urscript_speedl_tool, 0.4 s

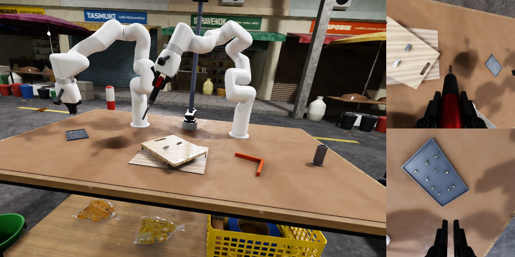R -640 256 960, -3 98 20, -100 -3 0, 9. L -154 77 864, -39 91 -17, -92 -36 18, 30. Camera 391, 2 32 95, 100 -7 0

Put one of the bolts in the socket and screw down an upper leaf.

speedl(in_tool([0.001, -0.001, 0.008, 0.02, 0.00, -0.19]), a=5) # right
rq_move(228) # right
speedl(in_tool([0.000, 0.000, 0.000, 0.00, 0.00, 0.00]), a=5) # left
rq_move(211) # left
